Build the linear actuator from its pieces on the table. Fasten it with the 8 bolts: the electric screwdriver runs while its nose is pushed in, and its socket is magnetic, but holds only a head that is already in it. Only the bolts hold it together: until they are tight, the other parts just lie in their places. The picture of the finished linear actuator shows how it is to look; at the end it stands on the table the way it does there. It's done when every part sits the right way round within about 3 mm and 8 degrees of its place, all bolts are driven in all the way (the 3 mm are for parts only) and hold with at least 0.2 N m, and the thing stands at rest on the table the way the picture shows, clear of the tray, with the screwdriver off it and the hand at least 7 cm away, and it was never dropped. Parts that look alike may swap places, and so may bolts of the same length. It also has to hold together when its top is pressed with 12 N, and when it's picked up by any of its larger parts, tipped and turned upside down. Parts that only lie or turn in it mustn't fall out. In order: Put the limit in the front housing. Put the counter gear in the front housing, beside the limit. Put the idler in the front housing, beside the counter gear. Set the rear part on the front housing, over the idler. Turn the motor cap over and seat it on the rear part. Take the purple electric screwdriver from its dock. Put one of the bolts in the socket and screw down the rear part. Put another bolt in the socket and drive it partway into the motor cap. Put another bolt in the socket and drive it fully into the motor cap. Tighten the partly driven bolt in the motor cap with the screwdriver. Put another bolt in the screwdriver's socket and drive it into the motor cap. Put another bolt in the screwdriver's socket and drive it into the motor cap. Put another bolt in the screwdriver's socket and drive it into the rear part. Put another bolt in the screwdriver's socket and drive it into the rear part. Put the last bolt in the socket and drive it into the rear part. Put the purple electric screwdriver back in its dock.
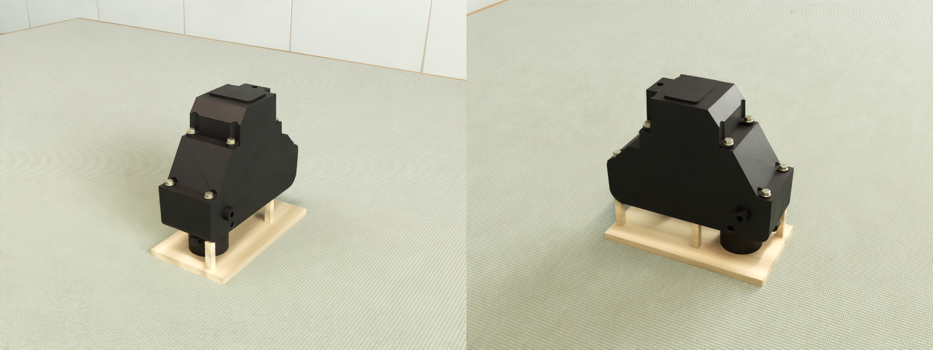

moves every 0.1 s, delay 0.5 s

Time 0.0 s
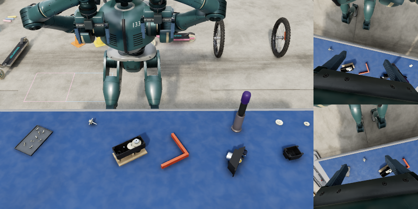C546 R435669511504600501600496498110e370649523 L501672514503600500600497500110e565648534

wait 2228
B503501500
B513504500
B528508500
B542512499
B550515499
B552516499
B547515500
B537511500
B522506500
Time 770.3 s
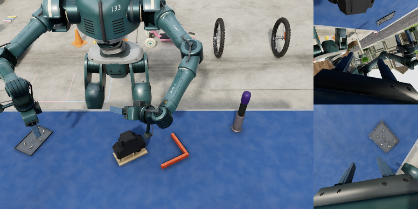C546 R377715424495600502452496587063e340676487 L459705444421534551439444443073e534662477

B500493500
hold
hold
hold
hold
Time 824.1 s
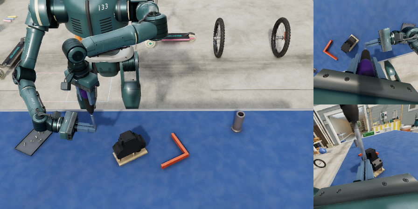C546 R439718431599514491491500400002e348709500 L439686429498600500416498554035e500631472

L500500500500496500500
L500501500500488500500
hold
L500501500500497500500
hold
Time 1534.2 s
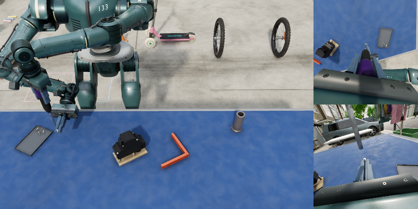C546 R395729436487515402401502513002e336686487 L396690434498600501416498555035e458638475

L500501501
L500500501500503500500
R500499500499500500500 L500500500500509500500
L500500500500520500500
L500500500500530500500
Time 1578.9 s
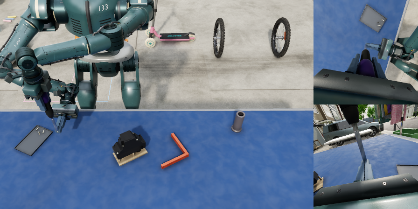C546 R395729436487514402401502513000e336687487 L394698435501600502515498599035e460643474

R500500500500500500514
R500500500500500500509
R500500500
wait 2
R501500502 L500497500
R501500506 L501493500500499500500
R501501514500501500500 L506486499500498500500
R500501517501503498500e500510507 L515482497500496500500
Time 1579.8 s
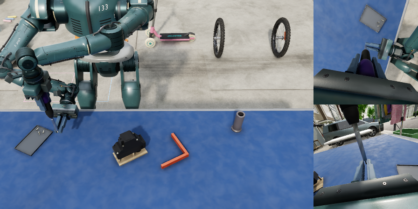C546 R395729436487514402401502514009e336687487 L393698436500600502515498599035e460643474

R498501514501506495500 L528485495500492500500
R495502508501509492500 L539490493500488500500
R493503503502511490500 L545494491500486500500
R491504500502513489500 L547495492500485500500
R490504500502514488500 L547496494501486500500
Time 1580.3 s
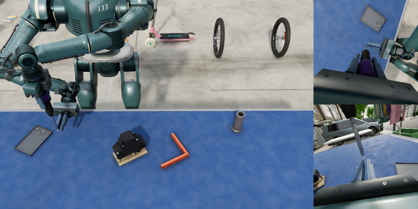C546 R395730440486515402401502515009e336688487 L395694435500600502513498599035e461641474

R490504501503513488500 L548496494501486500500
R491503500502513489500 L547495494500485500500
R491503500502513489500 L547493493500485499500
R491503501502514488500 L548493494500486499500
R491503501502514488500 L548494495500486500500
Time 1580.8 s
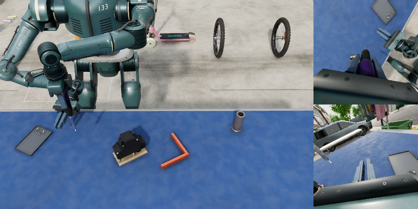C546 R391731443470522407408518534009e337693491 L418690431499600502489498599035e481638470

R491504501503513488500 L545495494500486500500
R491504501503513489500 L537498494501488500500
R491504501502513489500 L526505495500492500500
R492504501502513488500 L516511497500496499500
R492505502502513488500 L507509499
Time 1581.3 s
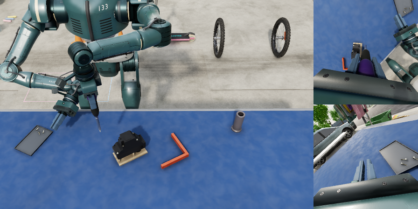C546 R386733443455533417423534554009e338698494 L442688427499600502465498594035e503637472

R491505502502513489500 L501504499
R492505502503514489500 L500501500
R493504501503514488500
R493503502502513488500
R493503502502513488500e498501502
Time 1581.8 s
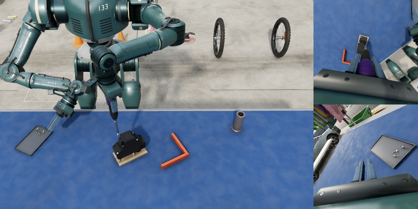C546 R380736444445549433451546574009e339701496 L460690424499600502448498585035e516639475

R494504502502513489500
R494504501502513489500
R494505501502513488500
R493504501502513488500
R493504501503513489500
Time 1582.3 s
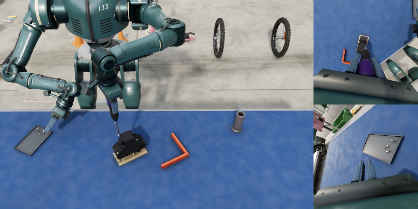C546 R376739446442565450483550585009e339704499 L461691424499600502448498585035e516639475

R493503501503513489500
R494503501502513488500
R494503501502513488500
R494503501502514488500
R495504501502514489500
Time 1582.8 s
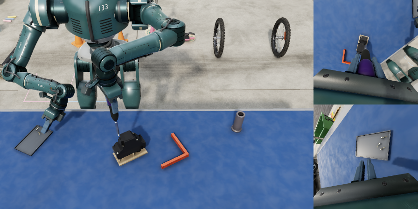C546 R372742447447578465512547587009e338706502 L461691424499600502448498585035e516639475

R496504501503513489500
R496503502503513488500
R495502501502513488500
R494503501502513489500
R495503501502513489500
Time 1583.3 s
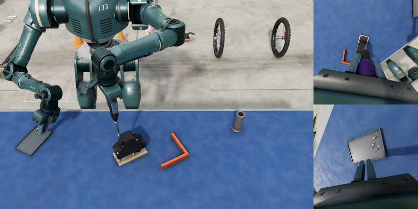C546 R369744448461590483547536581009e337707505 L460691424499600502448498585035e516639475

R496503500502513488500
R497502500502513488500
R497502500502513489500
R497502500502512490500
R497501500502509492500
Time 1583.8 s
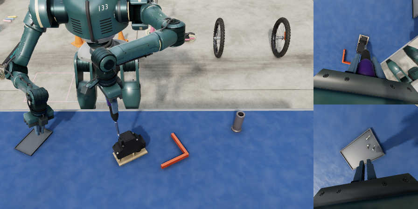C546 R367746449477597494570521569009e336709508 L460691424499600502448498585035e516639475

R498501500501506495500
hold
hold
R500500500500500500500
hold
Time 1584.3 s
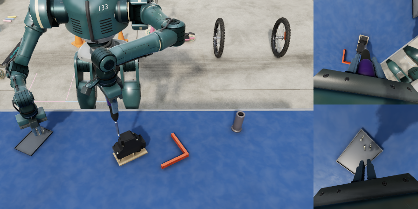C546 R365748449500600501588500548009e335711512 L461691424499600502448498585035e516639475

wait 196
L500499500
hold
L500501500
L501503500
L501504500
L501504500
L500504501
L500504501
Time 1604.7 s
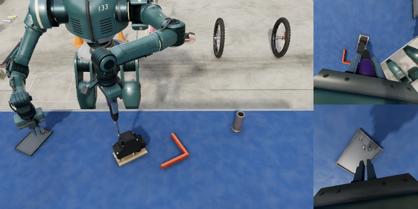C546 R365748450503600502589497545009e335712513 L461691424499600502448498585035e516639475

L500504501
L500505501e501499501
L500504500
L500503500
L500502500
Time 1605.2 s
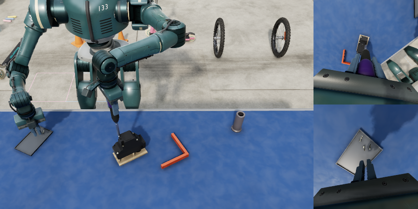C546 R365748450503600502589497545009e335712513 L461693424499600502448498585035e517641475

L500502500
L500502500
L500502499
L500502500
L500502500
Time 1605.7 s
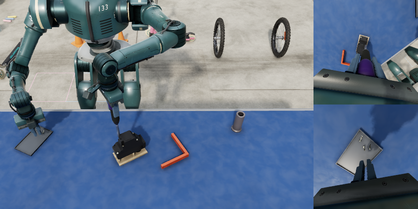C546 R365748450503600502589497545009e335712512 L461696424499600502448498585035e517641475

L500502500
L500502501
L500502501
L500502501
L501502500
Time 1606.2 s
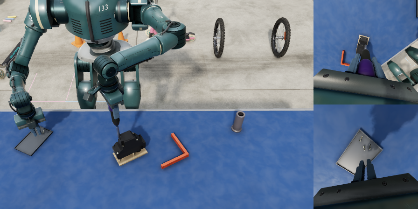C546 R365748450503600502589497545009e335712512 L461698424499600502448498585035e517642475

L501503500
L500499500
hold
hold
hold
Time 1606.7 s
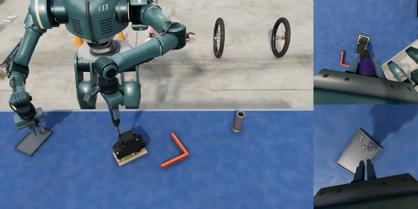C546 R365748450503600502589497545009e335712512 L461699424499600501448498585035e517643475

hold
hold
hold
hold
hold
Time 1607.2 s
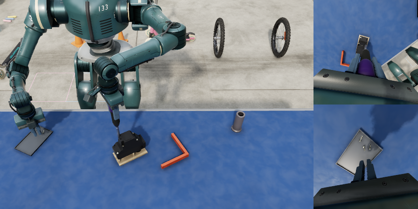C546 R365748450503600502589497545009e335712512 L461699424499600502448498585035e517643475

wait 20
L501502500
L501504500
L500505500
hold
hold
hold
hold
L501505500
L501506500
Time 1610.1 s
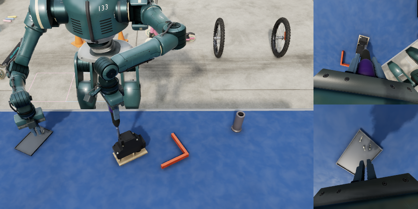C546 R365748450503600502589497545009e335712512 L461700424499600501448498585035e517643475

hold
L500506500
hold
L500506500
L501506500
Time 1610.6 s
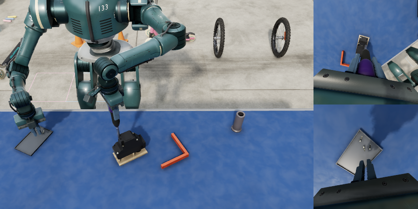C546 R365748450503600502589497545009e335712512 L461700424499600502448498585035e517643475

L501507500
hold
hold
hold
hold
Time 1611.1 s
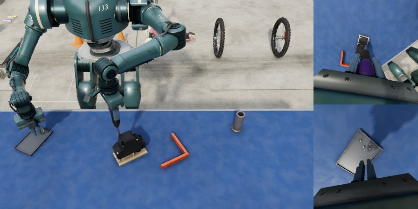C546 R365748450503600502589497545009e335712512 L461700424499600501448498585035e517643475

L500507500
hold
hold
hold
hold
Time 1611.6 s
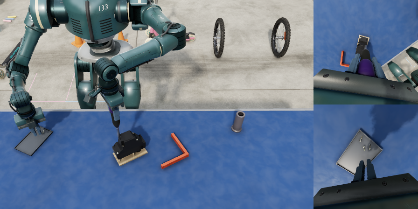C546 R365748450503600502589497545009e335712512 L461701424499600501448498585035e517643475

hold
L501507500
hold
hold
hold
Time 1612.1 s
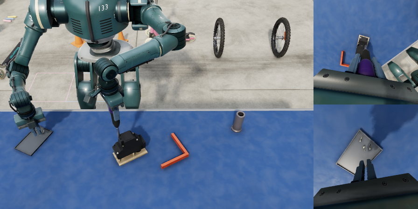C546 R365748450503600502589497545009e335712512 L461701424499600501448498585035e517643475

hold
L500507500
hold
hold
hold
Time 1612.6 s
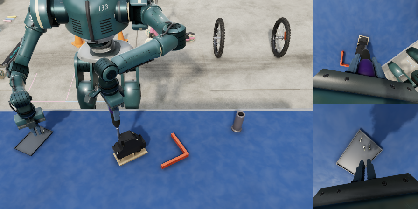C546 R365748450503600502589497545009e335712512 L461701424499600501448498585035e517644475

L501507500
hold
hold
hold
hold
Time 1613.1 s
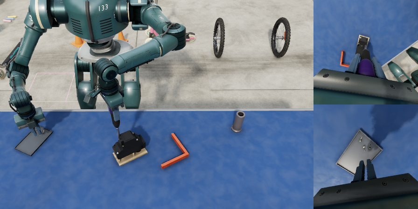C546 R365748450503600502589497545009e335712512 L461701424499600501448498585035e517644475

L500507500
hold
hold
L501507500
hold
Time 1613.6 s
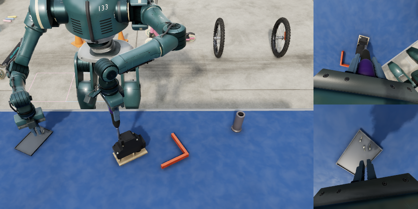C546 R365748450503600502589497545009e335712512 L461701424499600501448498585035e517644475

hold
hold
L500507500
hold
hold
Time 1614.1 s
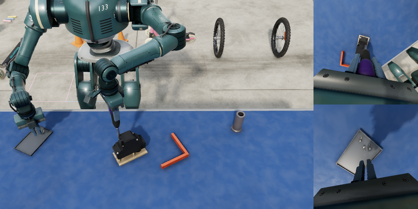C546 R365748450503600502589497545009e335712512 L461701424499600501448498585035e517644475

L501507500
hold
hold
hold
L500507500
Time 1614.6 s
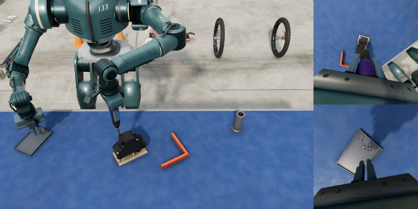C546 R365748450503600502589497545009e335712512 L461702424499600501448498585035e517644475

hold
hold
hold
hold
hold
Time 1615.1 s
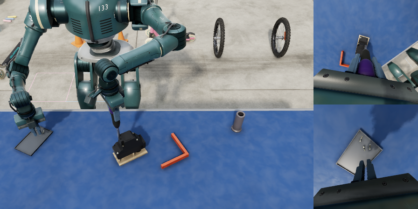C546 R365748450503600502589497545009e335712512 L461702424499600501447498585035e518644475

hold
hold
hold
hold
hold
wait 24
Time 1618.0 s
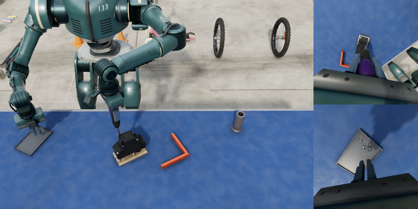C546 R365748450503600502589497545009e335712512 L461702424499600501448498585035e517644475

R500501500500500500503
R500502501500500500503
R499505503500500501497
R497509507499501502500
R495513511498501503500
